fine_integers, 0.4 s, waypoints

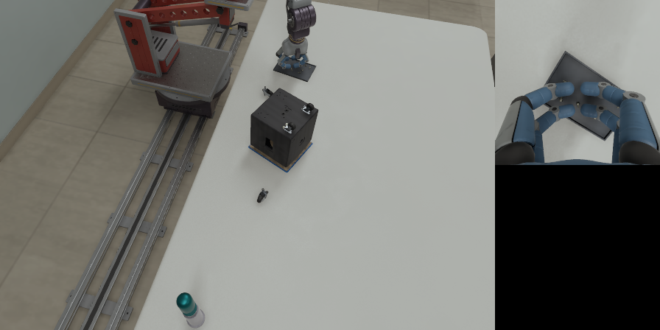R 647 -366 19, -9 20 -98, 90 43 0, 8, tips 19 -12 131, 18 12 131, -18 12 131, -18 -12 131. Base. Camera 806 -1482 1001, -16 52 -84, 96 29 0
64702,-36561,1859,-15713,-24972,-1754,755,1850,-1166,13074,1842,1188,13052,-1842,1179,13075,-1842,-1175,13069,0,0,0

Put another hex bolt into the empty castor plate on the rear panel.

64664,-36407,689,-15653,-24863,-1736,753,1850,-1240,13004,1842,1198,13064,-1842,1189,13086,-1842,-1185,13081,7,-15,-1
